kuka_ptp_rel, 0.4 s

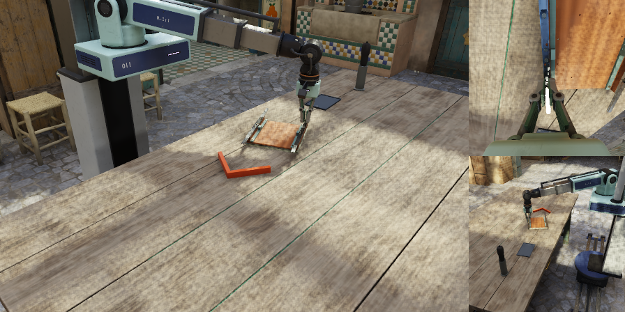R joints -28 80 105 105 0 -80 -86, 634 306 65, 0 0 -100, -91 -41 0, 5. Torso joints 680. Base. Camera 1292 -750 610, -60 63 -50, 73 68 0

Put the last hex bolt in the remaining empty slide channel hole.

PTP_REL {A1 -0.08, A2 -0.35, A3 0.0, A4 0.0, A5 0.00, A6 0.35, A7 0.08}
GRIP(2.0)
